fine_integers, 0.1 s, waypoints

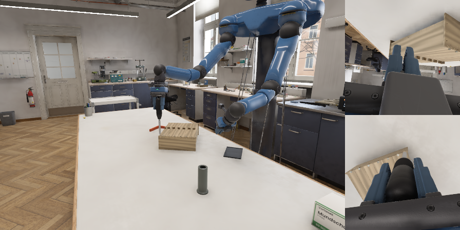R 721 -239 267, 16 10 -98, 49 -87 -1, 36. L 510 44 139, -26 -67 -70, 91 -41 5, 7. Base. Camera 1428 722 501, -63 -74 -23, -76 65 -2
72098,-23881,26731,-29746,-7758,-2825,3635,51003,4405,13859,21426,13512,-8563,736,0,0,0

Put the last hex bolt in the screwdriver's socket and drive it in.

72070,-23852,26583,-29750,-7753,-2826,2791,50969,4392,13876,21472,13489,-8502,868,-3,-2,1
